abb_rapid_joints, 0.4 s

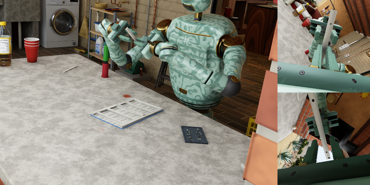R joints 63 11 -14 99 -108 89 -15, 541 -13 1119, 0 100 -1, -70 1 71, 30. L joints 77 39 -52 105 -59 47 -19, 520 10 1099, 0 -100 1, -70 0 71, 10. Torso joints 212. Base. Camera 1510 1231 1415, -60 -72 -34, -78 62 9
T_ROB_R: MoveAbsJ [62.8,10.7,-13.9,99.2,-107.7,88.9,-15.5], vmax, fine, tool0;
T_ROB_R: g_MoveTo 30.5;
T_ROB_L: MoveAbsJ [77.2,39.0,-51.8,104.9,-58.6,47.5,-19.0], vmax, fine, tool0;
T_ROB_L: g_MoveTo 10.5;
Set_torso [211.6];
Set_base [0.0,0.0,0.0];

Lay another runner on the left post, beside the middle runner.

T_ROB_R: MoveAbsJ [62.5,13.0,-12.4,99.4,-105.7,90.4,-16.5], vmax, fine, tool0;
T_ROB_L: MoveAbsJ [77.0,39.3,-51.6,104.9,-58.5,47.8,-19.3], vmax, fine, tool0;
T_ROB_L: g_MoveTo 0.0;
Set_base [0.1,-0.3,0.0];
